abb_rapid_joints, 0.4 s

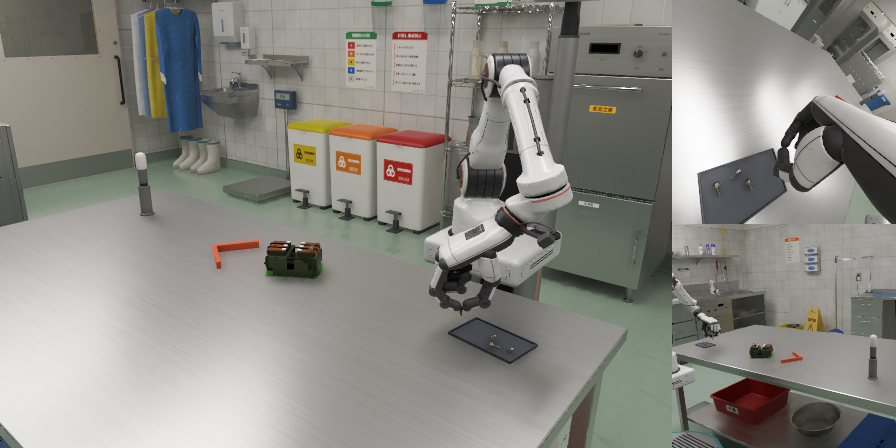R joints -38 27 93 -64 85 84, 592 239 59, -6 -5 -100, 57 -82 1, 0, tips 25 55 154, 26 78 157, 9 62 101, -14 58 90, -30 56 81. Torso joints 367. Base. Camera 1534 721 598, -71 -62 -33, -65 76 -1
MoveAbsJ [-37.5,27.2,93.1,-64.2,84.6,84.1], vmax, fine, tool0;
g_MoveTo 0.0;
Set_thumb [24.7,54.6,154.5];
Set_index [26.0,78.3,156.9];
Set_middle [9.0,61.6,101.3];
Set_ring [-13.9,57.9,90.2];
Set_little [-30.2,55.6,81.1];
Set_torso [366.8];
Set_base [0.0,0.0,0.0];

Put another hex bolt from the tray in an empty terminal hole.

MoveAbsJ [-29.9,21.0,97.7,-63.7,85.6,85.4], vmax, fine, tool0;
Set_thumb [25.0,56.4,153.8];
Set_index [26.0,76.8,156.2];
Set_middle [9.0,61.9,100.9];
Set_little [-30.0,55.6,81.0];
Set_base [0.0,-0.1,0.0];
